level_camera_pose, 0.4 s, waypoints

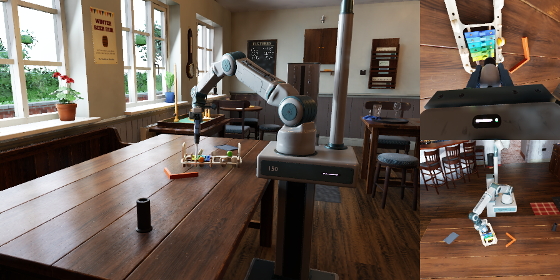R -66 286 1638, -3 91 -42, -3 -42 -91, 34. Base. Camera 444, 0 19 98, 100 0 0
R483571660497591458497458409034 B500500500

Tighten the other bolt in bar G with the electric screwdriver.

R484566659498595468496468405000
